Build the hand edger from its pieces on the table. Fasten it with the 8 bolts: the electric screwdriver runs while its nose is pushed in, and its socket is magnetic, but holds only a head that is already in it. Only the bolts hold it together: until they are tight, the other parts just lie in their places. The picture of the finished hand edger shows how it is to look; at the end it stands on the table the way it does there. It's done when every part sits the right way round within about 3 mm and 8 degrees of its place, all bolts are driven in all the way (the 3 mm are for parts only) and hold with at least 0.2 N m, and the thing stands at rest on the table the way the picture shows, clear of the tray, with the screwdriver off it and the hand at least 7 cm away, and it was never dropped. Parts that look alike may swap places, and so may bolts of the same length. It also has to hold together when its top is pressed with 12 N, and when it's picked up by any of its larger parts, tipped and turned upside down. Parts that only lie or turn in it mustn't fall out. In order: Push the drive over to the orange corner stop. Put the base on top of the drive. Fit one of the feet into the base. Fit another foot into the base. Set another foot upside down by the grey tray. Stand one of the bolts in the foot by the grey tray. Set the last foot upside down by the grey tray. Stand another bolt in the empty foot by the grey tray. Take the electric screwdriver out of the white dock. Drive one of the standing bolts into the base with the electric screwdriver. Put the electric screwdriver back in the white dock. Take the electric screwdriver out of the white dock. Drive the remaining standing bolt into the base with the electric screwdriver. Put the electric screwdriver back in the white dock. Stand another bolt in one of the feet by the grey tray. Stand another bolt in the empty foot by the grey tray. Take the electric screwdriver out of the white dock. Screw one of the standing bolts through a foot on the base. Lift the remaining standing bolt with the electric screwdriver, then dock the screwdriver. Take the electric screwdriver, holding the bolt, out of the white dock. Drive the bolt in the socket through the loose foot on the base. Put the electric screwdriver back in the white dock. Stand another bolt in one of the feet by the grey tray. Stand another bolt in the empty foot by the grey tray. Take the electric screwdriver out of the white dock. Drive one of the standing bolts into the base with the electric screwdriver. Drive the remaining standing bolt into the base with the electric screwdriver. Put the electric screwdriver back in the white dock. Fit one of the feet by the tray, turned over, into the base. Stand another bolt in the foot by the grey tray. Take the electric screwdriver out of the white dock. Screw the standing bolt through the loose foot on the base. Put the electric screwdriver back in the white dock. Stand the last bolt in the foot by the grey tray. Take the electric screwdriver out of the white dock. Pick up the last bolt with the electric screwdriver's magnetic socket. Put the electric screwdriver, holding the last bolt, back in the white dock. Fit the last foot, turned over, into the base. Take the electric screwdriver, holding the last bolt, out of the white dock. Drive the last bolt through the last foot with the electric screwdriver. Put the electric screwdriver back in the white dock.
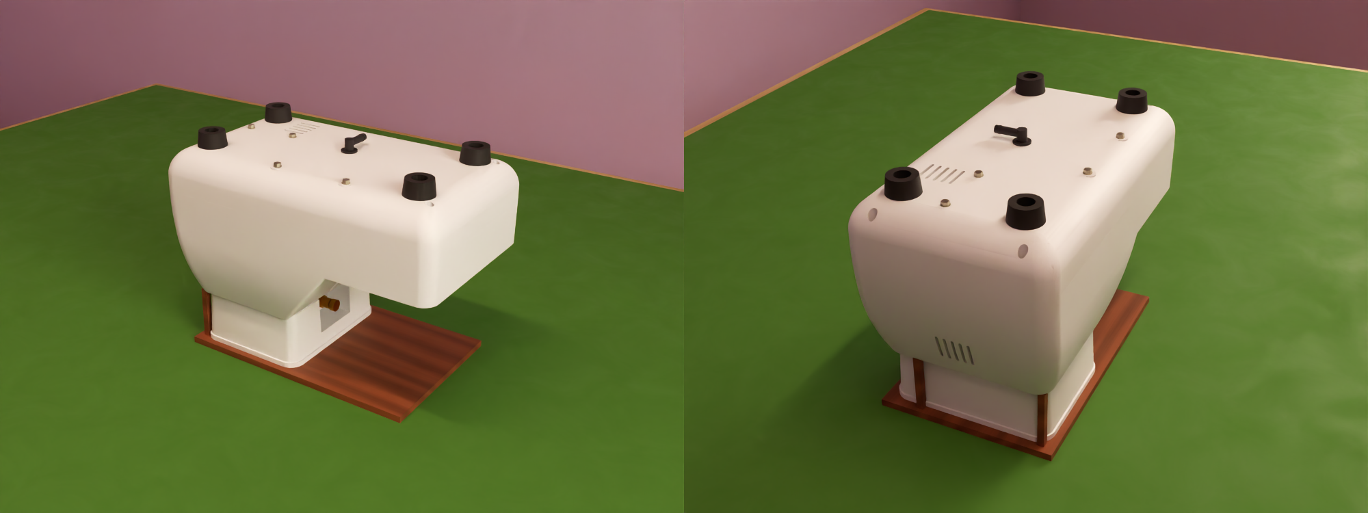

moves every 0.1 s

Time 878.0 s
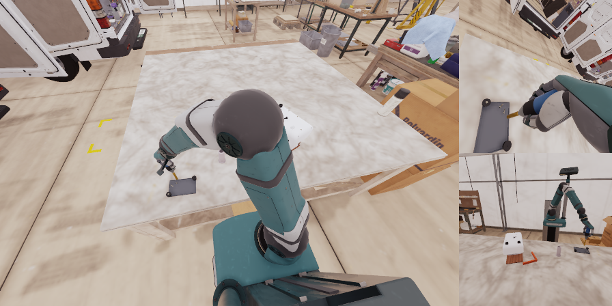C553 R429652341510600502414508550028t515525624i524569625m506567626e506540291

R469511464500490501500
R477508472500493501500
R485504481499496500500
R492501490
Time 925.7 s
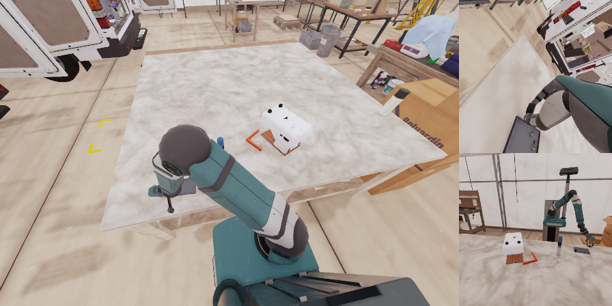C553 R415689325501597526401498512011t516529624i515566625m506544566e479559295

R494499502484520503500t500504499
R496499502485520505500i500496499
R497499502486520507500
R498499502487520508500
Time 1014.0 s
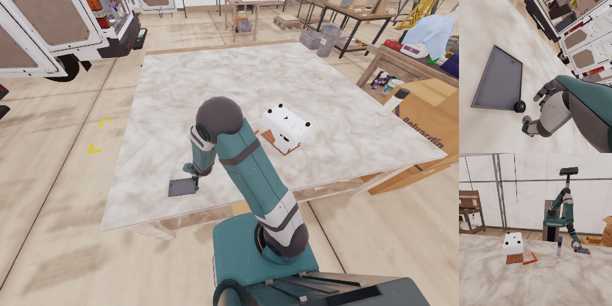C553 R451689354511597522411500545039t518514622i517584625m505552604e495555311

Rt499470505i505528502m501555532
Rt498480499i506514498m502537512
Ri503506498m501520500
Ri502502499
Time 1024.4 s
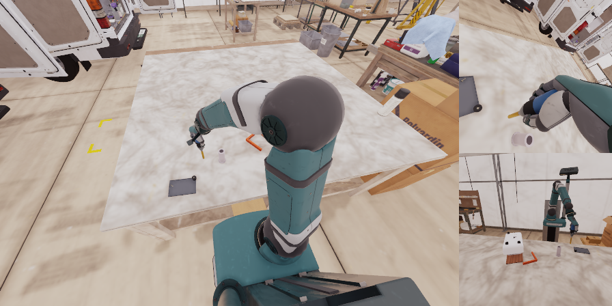C553 R464642366509600497436508577028t516526624i524570625m507569625e522535290

R472529473500493502500
R473527473500493502500
R477523475500494501500
R482517481500495501500
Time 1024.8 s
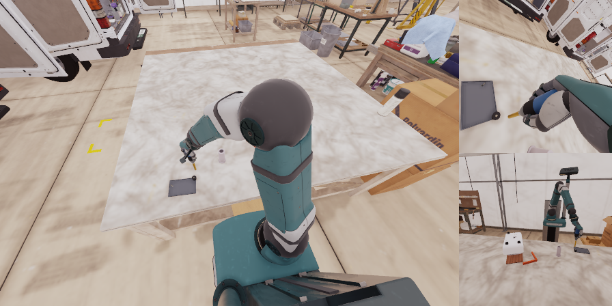C553 R453653356508600498429507570028t516526624i524570625m507569625e515537293

R488510488500497501500
hold
hold
hold
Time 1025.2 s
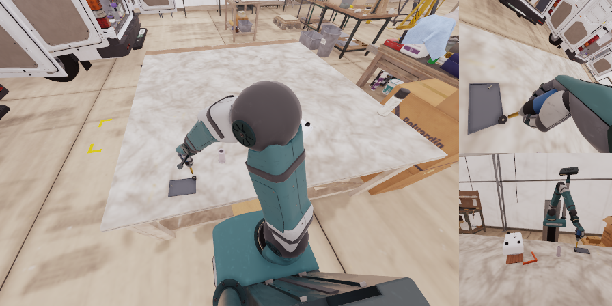C553 R450656353507600498427506568028t516526624i524570625m507569625e513538293

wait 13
Rt502529489
hold
hold
R500500499
R501505498
R502510497500499499500
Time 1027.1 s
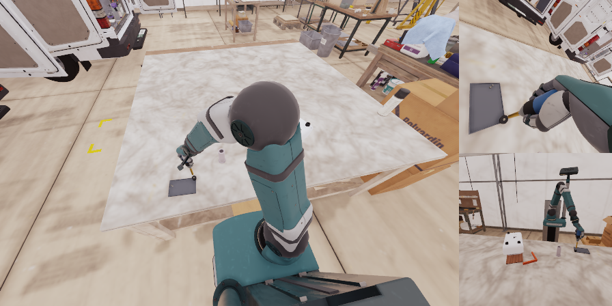C553 R450658352507600498427506568028t516526624i524570625m507569625e512538294

R501512497
R500512498499499499500
R500509498
R500506498
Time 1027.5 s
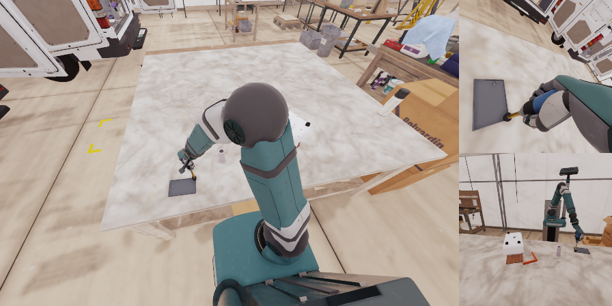C553 R450663351509600497426508567028t516526624i524570625m507569625e510540296

hold
hold
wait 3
Rt501529489
hold
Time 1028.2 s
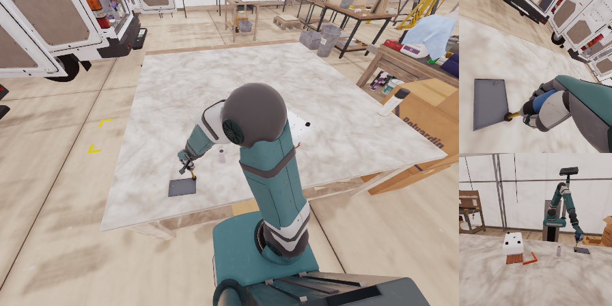C553 R450663351508600497426508567028t516526624i524570625m507569625e509540296

hold
Ri498486496
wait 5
R500500500
R500502500
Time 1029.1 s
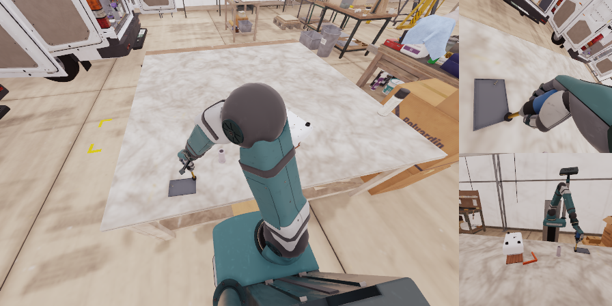C553 R450664351508600498426508567028t515526624i524570625m507569625e509540297

R500503501
R500503500
R500504500
Rt503529489
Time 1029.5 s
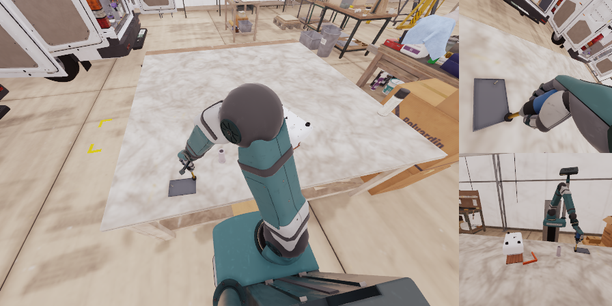C553 R450665351508600498426508567028t515526624i524569625m507569624e508541297

R501503500
hold
R500504500
hold
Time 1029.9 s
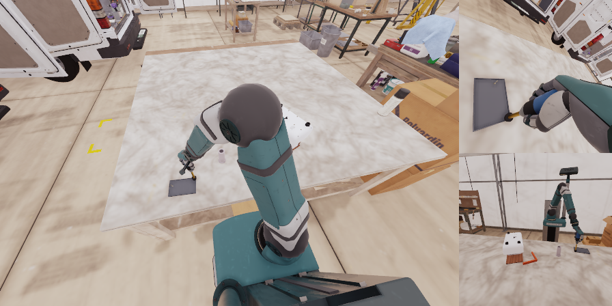C553 R450665352508600498426508567028t515526624i524569625m507569624e508541298

R501504500
R501504500
hold
R501504500
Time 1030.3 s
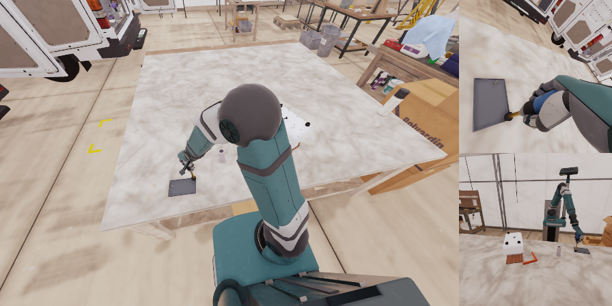C553 R450665352508600498426508567028t516526624i524569625m507569624e508541298

hold
R501504499
R501504499
hold
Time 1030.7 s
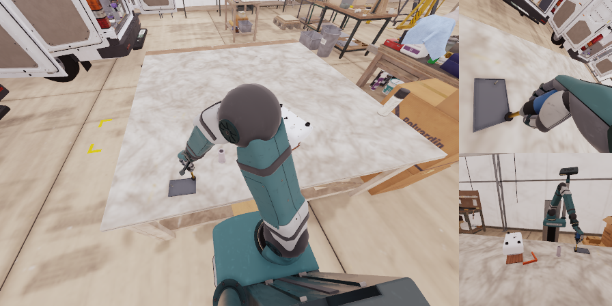C553 R450666351508600498426507567028t515526624i524569625m507569624e507541298

R502505500
Rm499487496
R502504500
hold
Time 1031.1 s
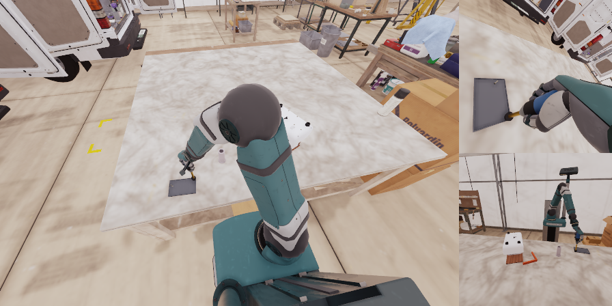C553 R450666351508600498426507567028t515526624i524569625m506569624e507541298

R502505501
R501505500
hold
hold
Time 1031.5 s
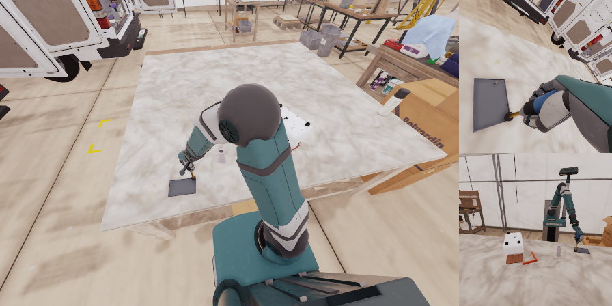C553 R450666352508600498426507567028t515526624i524569625m506569624e507541298

hold
hold
hold
hold
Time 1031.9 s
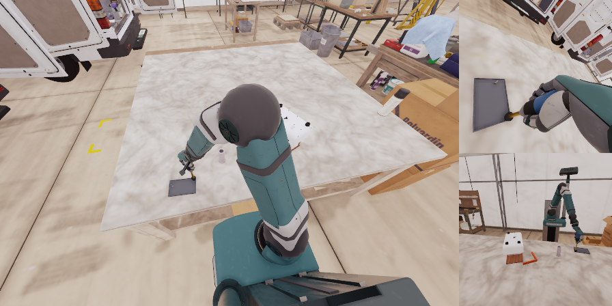C553 R450666352508600498426507567028t515526624i524569625m506569624e507541298

hold
hold
hold
hold
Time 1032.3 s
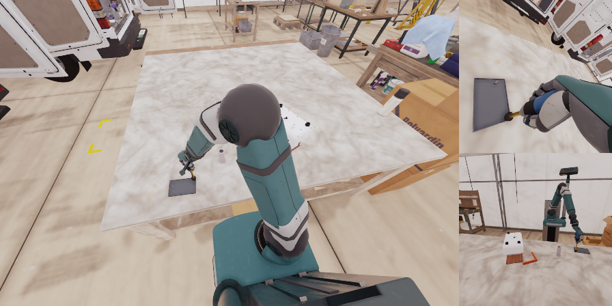C553 R450666352508600498426507567028t515526624i524569625m506569624e507541298

hold
hold
hold
hold
